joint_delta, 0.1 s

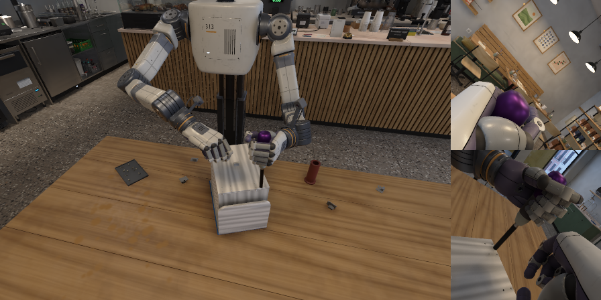R joints 59 14 -62 76 77 -46 -24, 614 106 268, 12 32 -94, 33 88 34, 4, tips 18 33 106, 19 61 108, 7 44 74, -10 40 66, -21 39 60. L joints 17 18 0 94 94 -39 22, 633 167 362, 24 -97 7, -96 -25 -11, 0, tips 37 -63 103, 20 -34 73, 6 -34 72, -9 -31 65, -21 -31 62. Torso joints 795. Base. Camera 1101 232 712, -77 -17 -62, -22 98 0

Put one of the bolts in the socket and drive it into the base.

R501498500496502500497499t500500500i500500500m500500500r500500500l500500499 L498490505490515497484500t497489494i502489481m502492484r499490489l500490489 B500500500
